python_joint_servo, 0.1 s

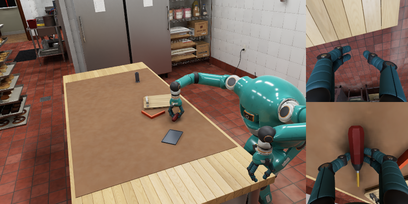R joints 70 84 -28 107 88 -100 83, 487 -364 781, -2 -2 -100, 72 -69 0, 26, tips 0 -22 146, 12 22 146, -12 21 147. L joints 63 115 -31 120 -71 79 -163, 410 399 831, 0 0 -100, -96 27 0, 29, tips 0 24 145, 12 -22 146, -12 -23 146. Torso joints 309. Base. Camera 1092 1041 1669, -26 -85 -45, -94 33 -7
right.servo_j([1.214, 1.468, -0.487, 1.870, 1.528, -1.740, 1.452])
right.gripper.move(0.026)
right.move_thumb(0.000, -0.022, 0.146)
right.move_index(0.012, 0.022, 0.146)
right.move_middle(-0.012, 0.021, 0.147)
left.servo_j([1.099, 2.013, -0.548, 2.093, -1.245, 1.379, -2.840])
left.gripper.move(0.029)
left.move_thumb(0.000, 0.024, 0.145)
left.move_index(0.012, -0.022, 0.146)
left.move_middle(-0.012, -0.023, 0.146)
torso.move(0.309)
base.move(0.000, 0.000, 0.000)

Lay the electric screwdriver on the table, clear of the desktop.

right.gripper.move(0.030)
right.move_thumb(0.000, -0.024, 0.146)
right.move_index(0.012, 0.024, 0.146)
right.move_middle(-0.012, 0.024, 0.147)
left.move_index(0.012, -0.023, 0.146)
